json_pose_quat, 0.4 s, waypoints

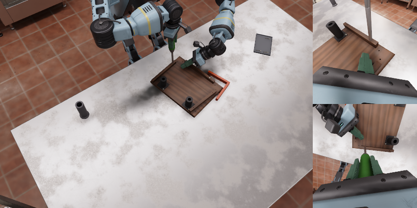R 441 -93 955, 6 5 -100, 50 -87 -2, 32. L 494 -51 792, -35 -72 -60, -68 63 -36, 0. Base. Camera 1117 -696 1961, -39 29 -88, 59 81 1
{"right": {"position": [0.441, -0.093, 0.955], "rotation": [0.018, -0.966, -0.257, -0.036], "gripper": 0.032}, "left": {"position": [0.494, -0.051, 0.792], "rotation": [0.313, 0.287, -0.848, 0.317], "gripper": 0.000}, "base": [0.000, 0.000, 0.000]}

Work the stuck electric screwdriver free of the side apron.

{"right": {"position": [0.440, -0.096, 0.953], "rotation": [0.008, -0.967, -0.255, -0.025], "gripper": 0.022}, "left": {"position": [0.494, -0.048, 0.779], "rotation": [0.308, 0.291, -0.852, 0.307]}}
